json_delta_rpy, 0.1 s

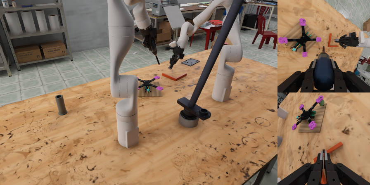R 454 -271 845, -20 64 -74, 85 -27 -46, 2. L 378 -34 1063, 10 -46 -88, 27 -84 47, 34. Camera -542 664 1433, 72 -47 -52, -55 -84 0

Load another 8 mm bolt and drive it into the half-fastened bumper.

{"right": {"position": {"x": -3.6, "y": 9.1, "z": -0.3}, "rotation": {"roll": 2.5, "pitch": -4.2, "yaw": 4.5}, "grip": 0.00}, "left": {"grip": 0.28}}
